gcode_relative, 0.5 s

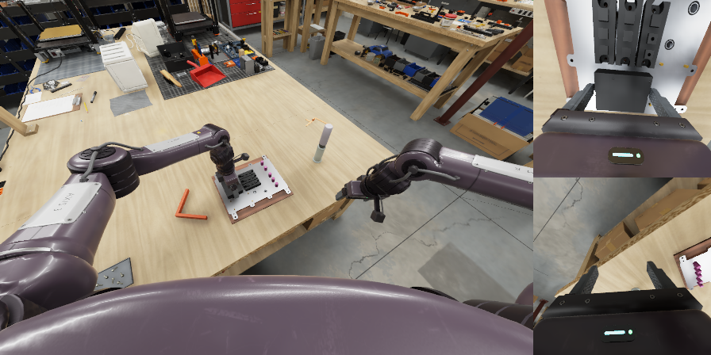R 429 -305 155, 26 0 -97, 4 100 1, 88. L 552 155 40, 0 0 -100, -88 -47 0, 102. Base. Head 0 55. Camera 128 -2 714, 57 0 -82, 0 -100 0

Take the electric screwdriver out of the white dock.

T2 G91 G1 X-24.3 Y28.7 Z61.6
